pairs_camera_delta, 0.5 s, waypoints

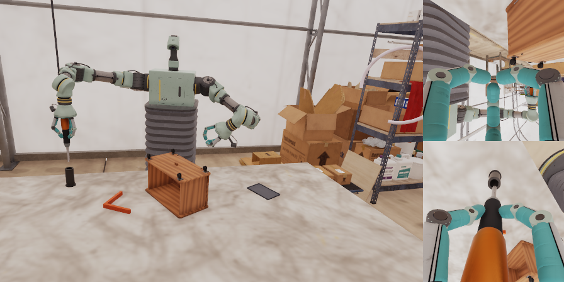R -688 -27 1363, -8 96 28, 82 -9 56, 22, tips 0 -21 144, 15 8 144, -15 10 144. L -27 3 1450, -76 49 43, -2 65 -76, 10, tips 0 13 132, 11 -6 133, -11 -7 133. Base. Camera 705, 6 -95 -31

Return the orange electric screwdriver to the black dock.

R: position x=-3 y=+27 z=+8 grip=-15 thumb thumb_x=+0 thumb_y=+27 thumb_z=-16 index index_x=-32 index_y=-18 index_z=-27 middle middle_x=+33 middle_y=-20 middle_z=-28 | L: position x=+0 y=+0 z=+0 thumb thumb_x=+0 thumb_y=-1 thumb_z=+0 index index_x=+0 index_y=+0 index_z=-1 middle middle_x=+0 middle_y=+0 middle_z=+0 | base forward=+0 left=+0 turn_left=+0.0
